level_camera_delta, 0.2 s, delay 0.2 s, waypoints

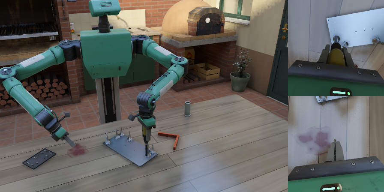R -398 791 1117, 55 83 6, 53 -30 -79, 2. L -3 735 1100, -1 100 0, -46 -1 89, 34. Base. Camera 1637, -1 42 91, 100 2 0

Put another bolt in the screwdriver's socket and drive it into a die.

R531496507519527491498 L500506500500500500466 B500501500
